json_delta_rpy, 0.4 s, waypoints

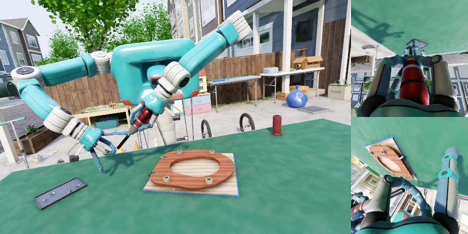R 410 -200 114, -7 70 -71, -99 -10 0, 0, tips 0 -5 110, 87 0 116, 0 5 110, -84 0 117. L 422 -100 211, -12 -71 -70, 82 33 -47, 28, tips 0 24 122, 17 0 122, 0 -17 122, -24 0 122. Base. Camera 1055 -23 382, -96 8 -25, 12 99 -12

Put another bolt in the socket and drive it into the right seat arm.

{"right": {"position": {"x": -0.1, "y": 0.0, "z": 0.0}, "thumb": {"thumb_x": 0.0, "thumb_y": 1.8, "thumb_z": -1.1}, "index": {"index_x": 2.4, "index_y": 0.0, "index_z": -1.6}, "middle": {"middle_x": 0.0, "middle_y": -3.9, "middle_z": -2.9}, "ring": {"ring_x": 0.1, "ring_y": 0.0, "ring_z": 0.1}}, "left": {"position": {"x": 0.4, "y": -2.4, "z": -2.1}, "grip": 0.10, "thumb": {"thumb_x": 0.0, "thumb_y": -29.0, "thumb_z": -18.0}, "index": {"index_x": -35.0, "index_y": 5.0, "index_z": -26.0}, "middle": {"middle_x": -1.0, "middle_y": 35.0, "middle_z": -27.0}, "ring": {"ring_x": 41.0, "ring_y": 4.0, "ring_z": -33.0}}, "base": {"forward": -0.1, "left": 0.0, "turn_left": 0.0}}
